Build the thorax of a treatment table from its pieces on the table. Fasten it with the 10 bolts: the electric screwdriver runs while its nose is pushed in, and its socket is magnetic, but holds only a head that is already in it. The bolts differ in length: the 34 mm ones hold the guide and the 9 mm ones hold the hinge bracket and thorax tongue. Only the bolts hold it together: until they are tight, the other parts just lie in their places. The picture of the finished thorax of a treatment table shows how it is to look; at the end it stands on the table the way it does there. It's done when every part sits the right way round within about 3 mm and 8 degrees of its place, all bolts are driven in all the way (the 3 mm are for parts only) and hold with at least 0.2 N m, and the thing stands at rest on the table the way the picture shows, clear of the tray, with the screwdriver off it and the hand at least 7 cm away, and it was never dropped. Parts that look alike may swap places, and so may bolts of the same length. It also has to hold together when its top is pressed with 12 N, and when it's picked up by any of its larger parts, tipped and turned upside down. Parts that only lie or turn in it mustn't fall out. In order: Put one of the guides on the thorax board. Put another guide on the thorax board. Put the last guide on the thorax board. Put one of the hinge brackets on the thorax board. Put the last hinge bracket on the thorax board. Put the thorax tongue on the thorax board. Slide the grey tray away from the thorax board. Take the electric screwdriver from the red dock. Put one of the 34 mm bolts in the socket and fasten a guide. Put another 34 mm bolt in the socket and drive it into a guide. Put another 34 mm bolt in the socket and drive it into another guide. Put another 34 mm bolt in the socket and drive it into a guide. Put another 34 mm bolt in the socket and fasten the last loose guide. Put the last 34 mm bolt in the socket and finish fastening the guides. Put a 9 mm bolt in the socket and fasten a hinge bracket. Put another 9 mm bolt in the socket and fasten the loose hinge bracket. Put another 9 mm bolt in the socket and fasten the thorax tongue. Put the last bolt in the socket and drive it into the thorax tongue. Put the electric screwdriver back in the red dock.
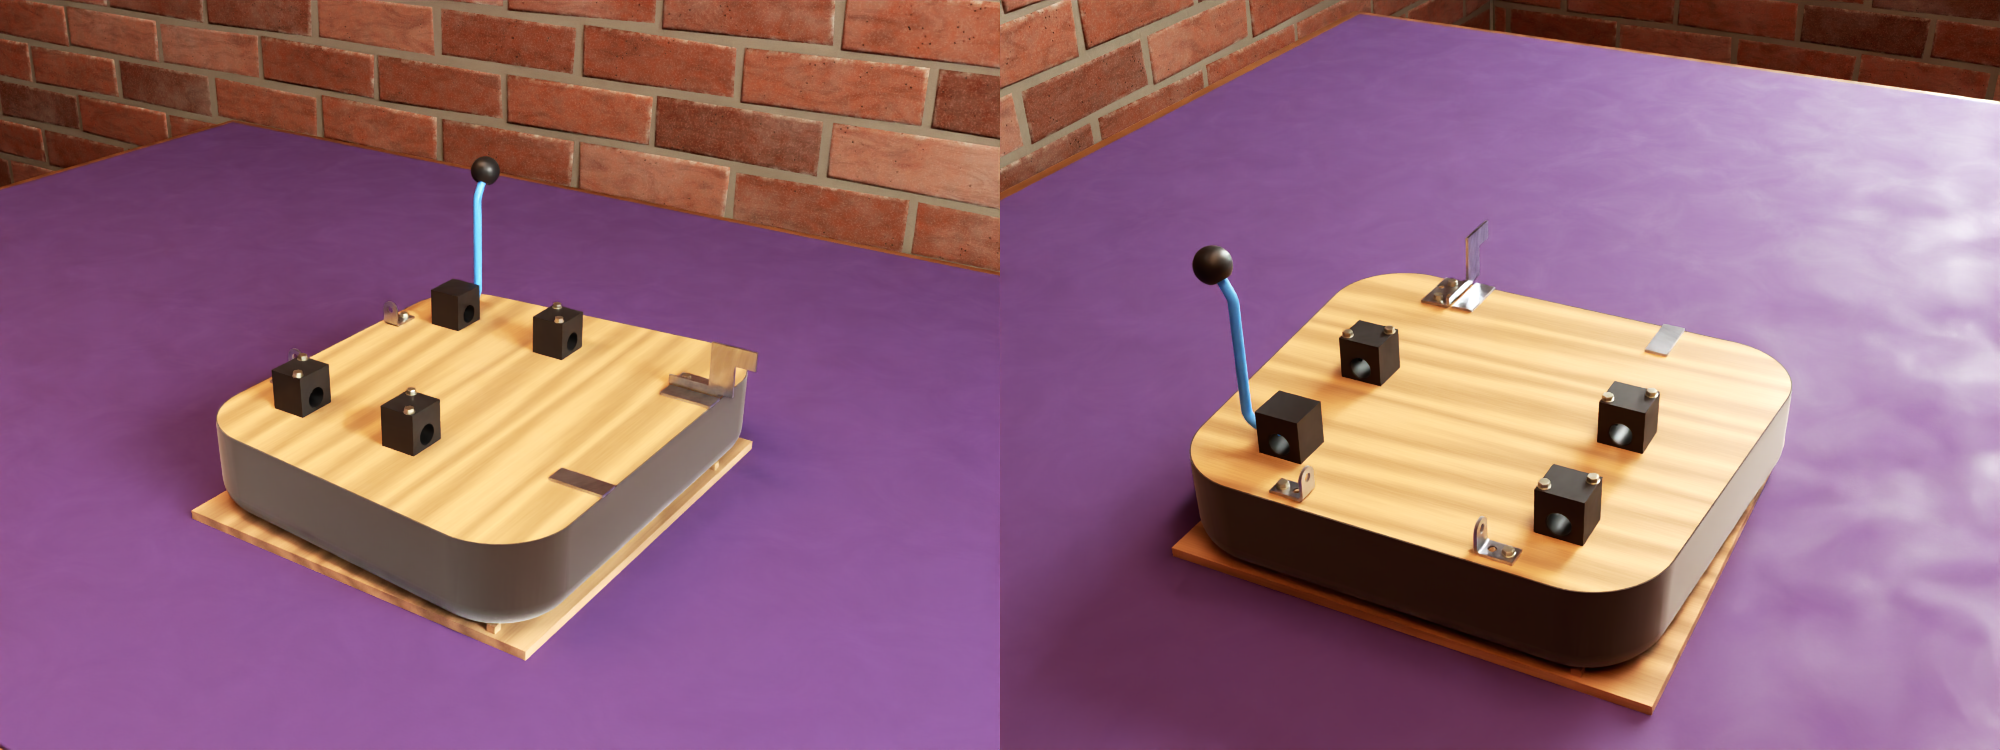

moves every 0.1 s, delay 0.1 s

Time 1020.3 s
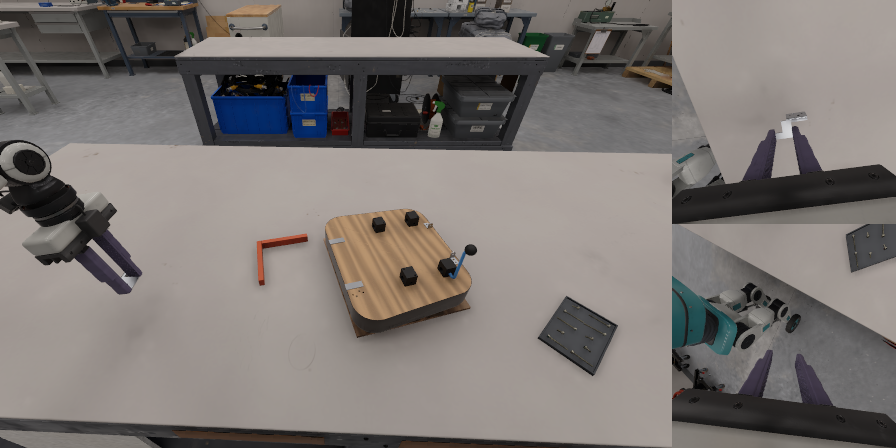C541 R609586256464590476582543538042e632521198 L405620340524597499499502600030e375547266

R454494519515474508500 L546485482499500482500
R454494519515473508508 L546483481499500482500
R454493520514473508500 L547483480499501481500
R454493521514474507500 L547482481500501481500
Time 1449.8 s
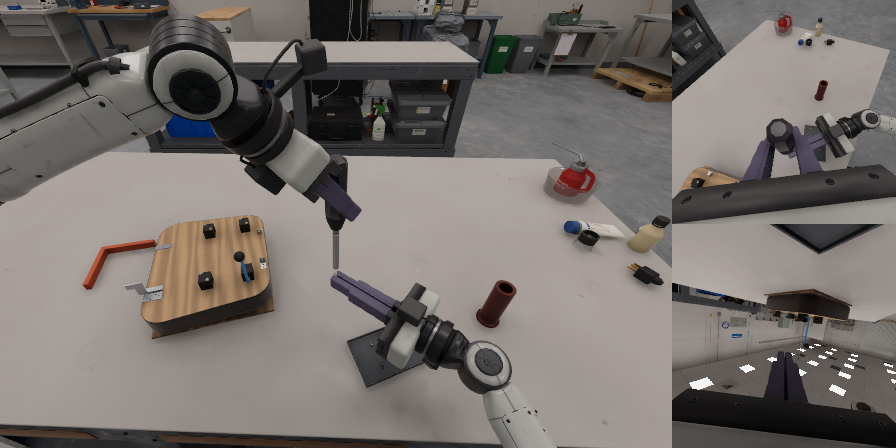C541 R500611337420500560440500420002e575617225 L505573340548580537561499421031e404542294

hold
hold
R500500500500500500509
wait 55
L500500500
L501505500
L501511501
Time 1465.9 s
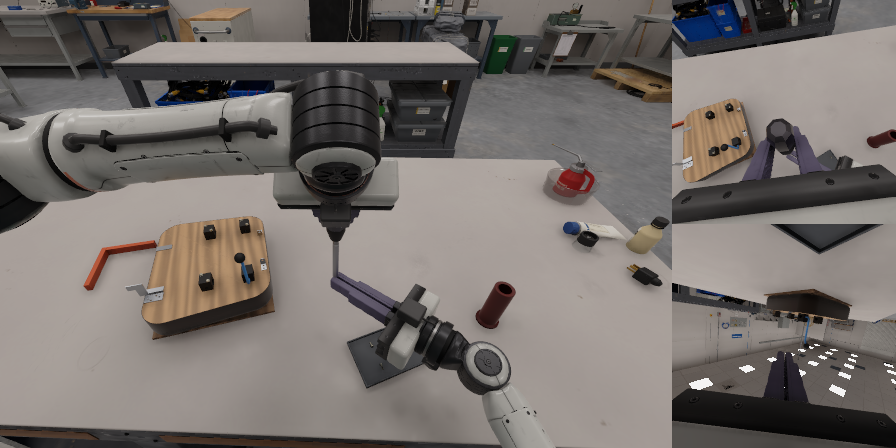C541 R500612337420500560440500420003e575617225 L501579342500579561600500500031e426534302

hold
L500499500
R501500498
R503500496 L500499500
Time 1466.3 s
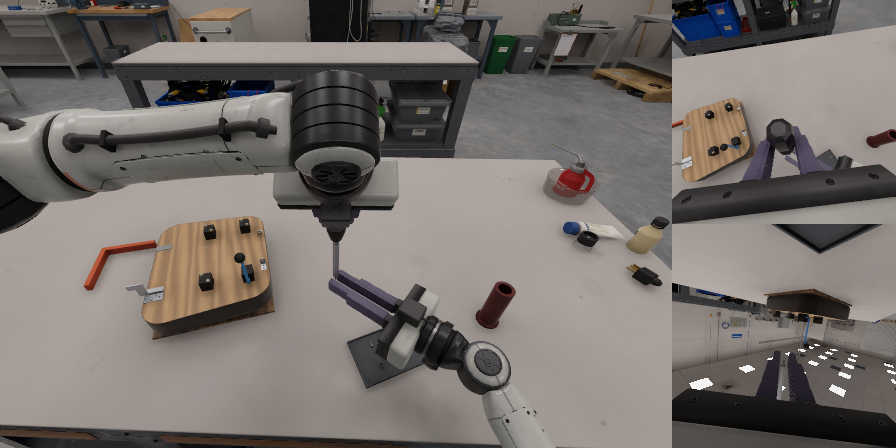C541 R500612337420500560440500420014e575617224 L501579342501579561600499500031e426534302

R506498492502499498500 L498500503
R505496487505497496500 L493501508
R495493485511493492500 L485503517
R482489485518490488500 L477505526
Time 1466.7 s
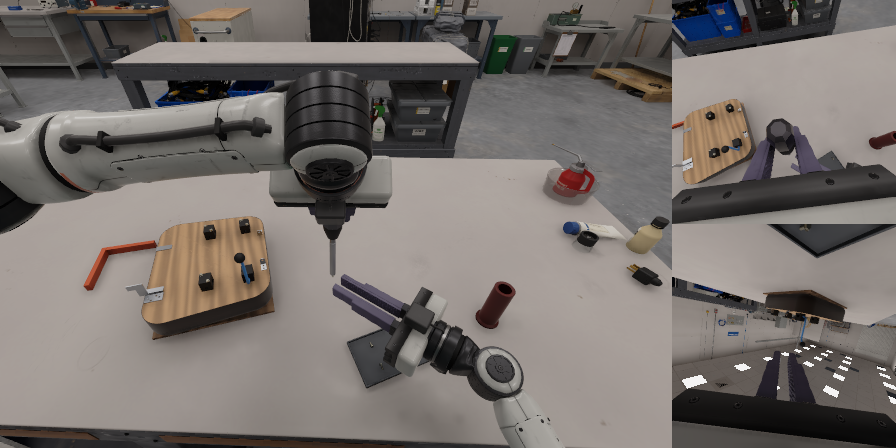C541 R500610332417501556445512418014e578616223 L497580347500579561600500500031e423535301

R468486484526486485500 L472507532500501500500
R460486482531484484500 L469508534
R458486480534483484500 L469509536
R459487478536482484500 L469509538
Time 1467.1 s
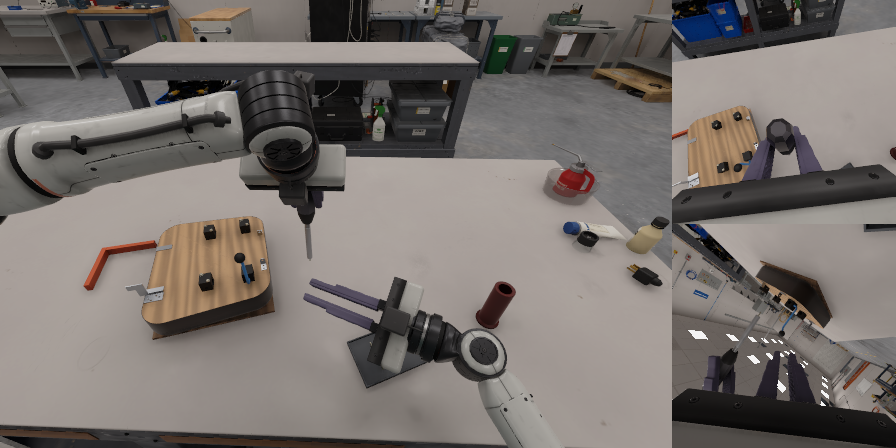C541 R484604324407501536472559424014e577616232 L484584362501580561600500499031e413539298

R463490477537482485500 L469508537
R467493475537482487500 L469508536
R471497474538481488500 L469507535
R475501474539481489500 L468507534e491502496
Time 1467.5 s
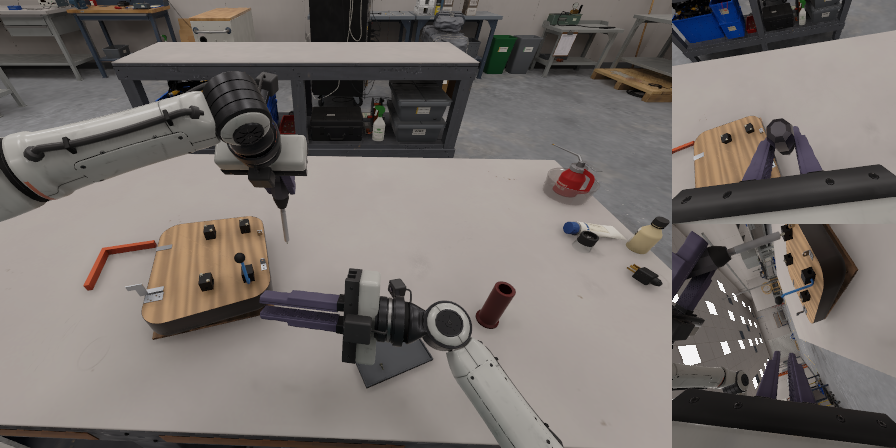C541 R469601313401508511504595468014e574614244 L470588378501580560600500499031e408542296

R479504474538481490500e495493523 L469508536501501499500
R483506474538480491500 L470508537
R487509475538478493500 L471507534
R491514476537477494508 L474506530
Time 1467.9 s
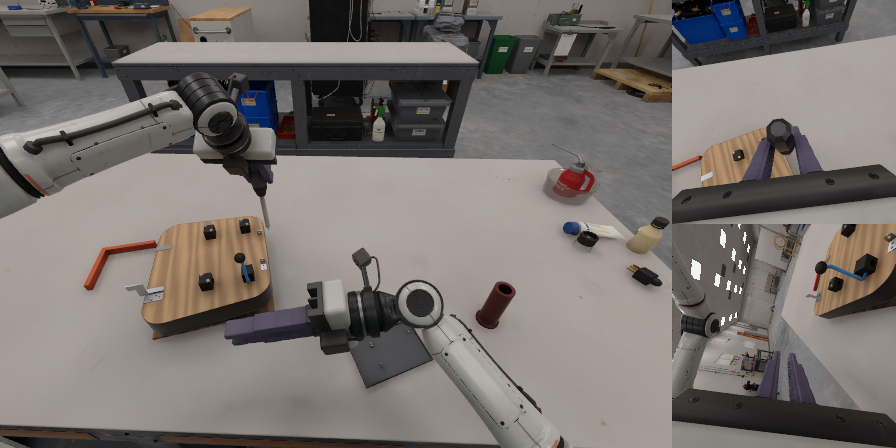C541 R461605302403522488518594530014e572610254 L456593394502580561600499498031e407543295

R495515477537477494500 L483502521
R499518479537476495515 L492502510
R504519482536474496500 L498511503
R508521486535473496500 L499520500
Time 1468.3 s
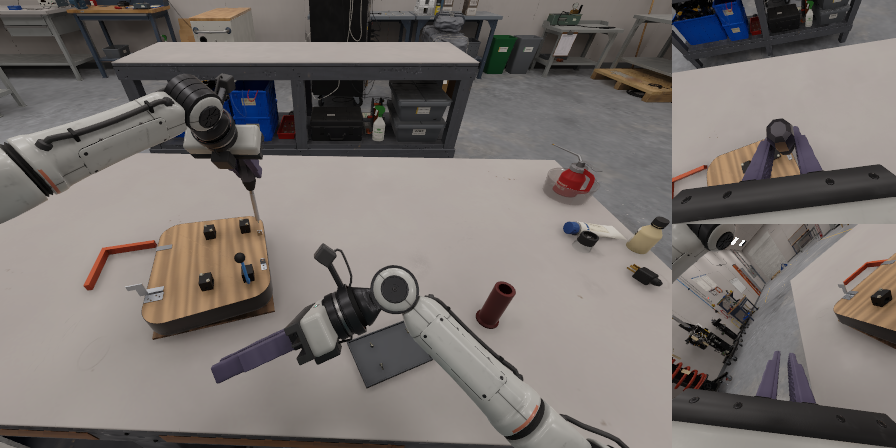C541 R460612293413541471502561580029e571605263 L450596400502579561600499498031e408545296

R513523489534472496500 L500515499
R518524491532470497500
R523524495531469497500
R527523499530468497500
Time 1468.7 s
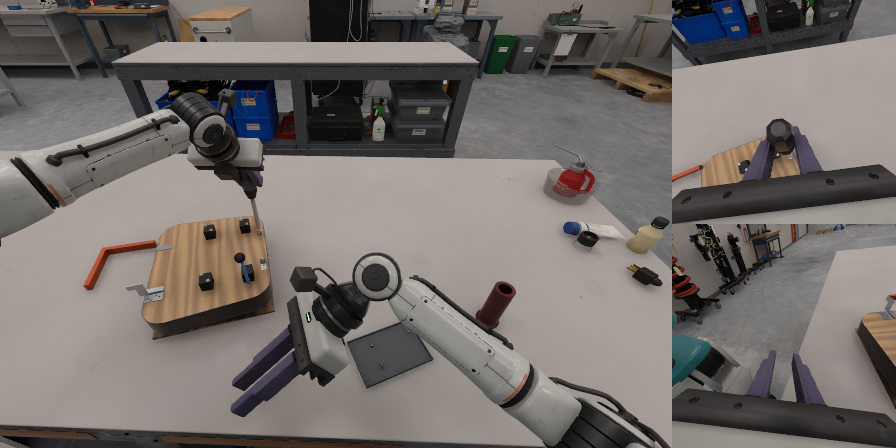C541 R468623290432562462463516592029e572599271 L450600400502579561600499498031e408547296

R532522504528466496500 L500499500
R536521508526465496500
R540518513524464496500
R544514516521463495500
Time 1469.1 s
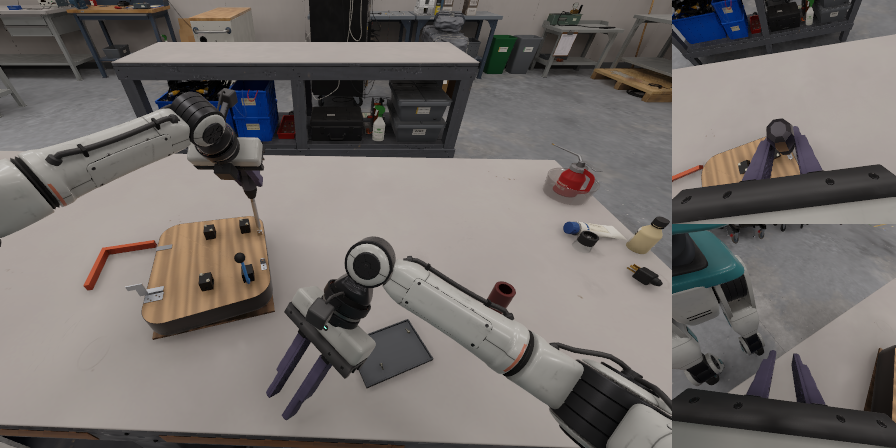C541 R484632293457581461421487560029e575591279 L450600400502579561600499498031e408547296

R547510520518462494500
R549506522516463493500
R549504523513465493500
R548503524510466492500e508474514
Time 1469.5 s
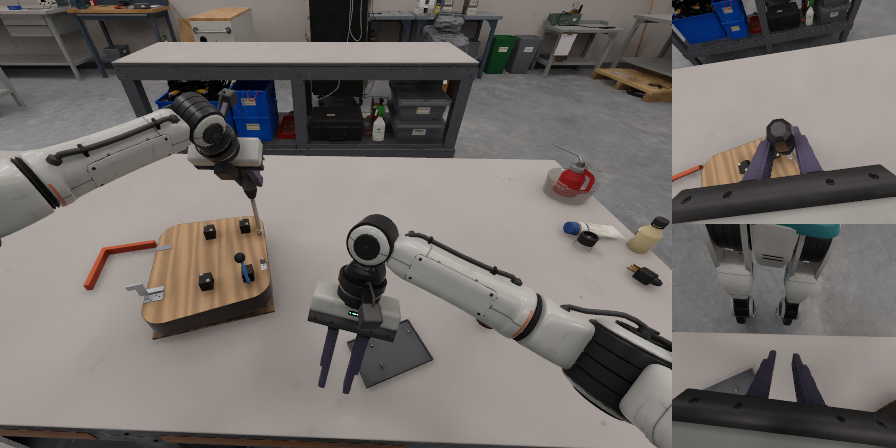C541 R505635302487593467401487504029e578581286 L450600400502579561600499498031e408547296

R545501522507470492500e509471514
R541500519505475493500e510473511
R528500513503483495500e507480507
R515499508501491497500
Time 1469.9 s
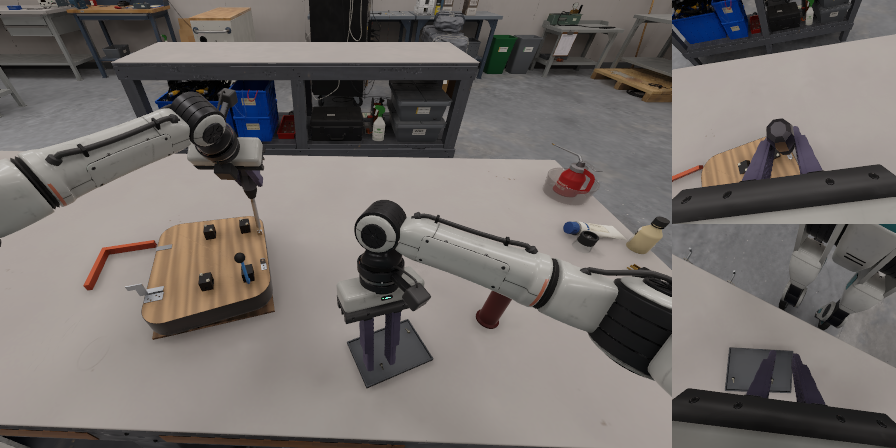C541 R522636311508596474406499467029e582570290 L450600400502579561600499498031e408547296

R506499503500496499500
hold
hold
hold
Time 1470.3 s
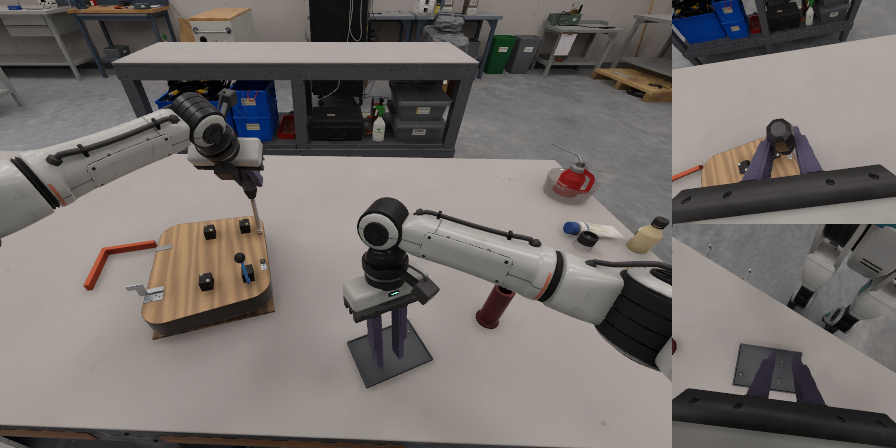C541 R524636311510596474407499463029e582569291 L450600400502579561600499498031e408547296

hold
hold
hold
hold
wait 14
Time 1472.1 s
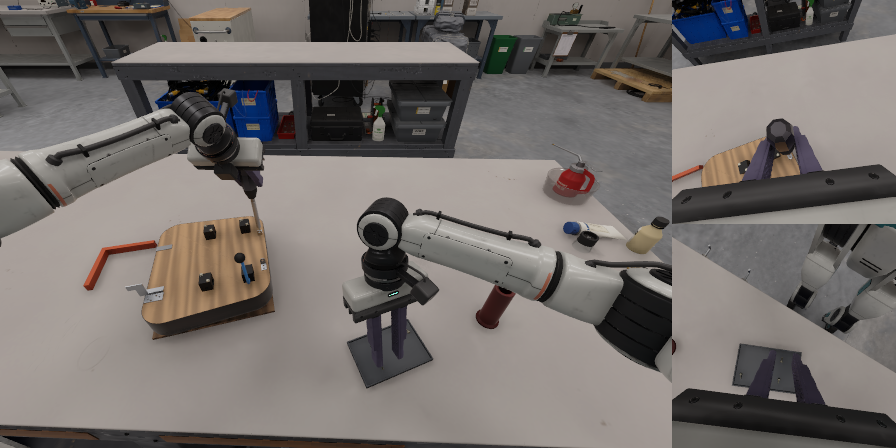C541 R524636311510596474407499463029e582569291 L450600400502579561600499498031e408547296

hold
hold
hold
hold
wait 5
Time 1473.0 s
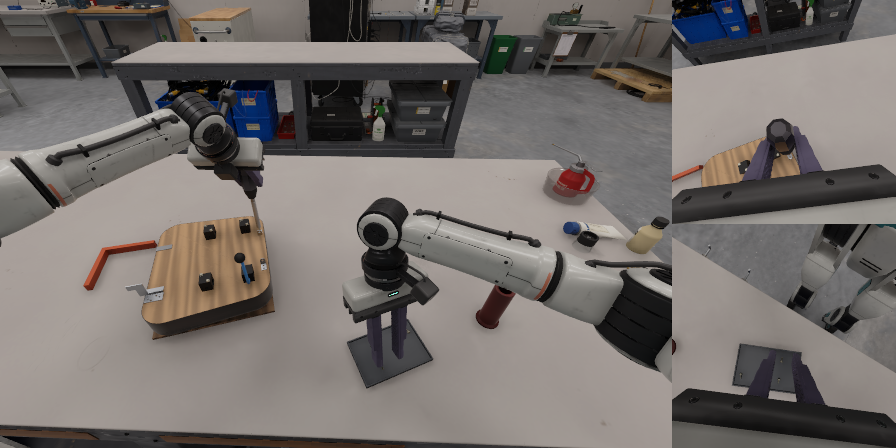C541 R524636311510596474407499463029e582569291 L450600400502579561600499498031e408547296

hold
hold
hold
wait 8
R500501500 L500501499
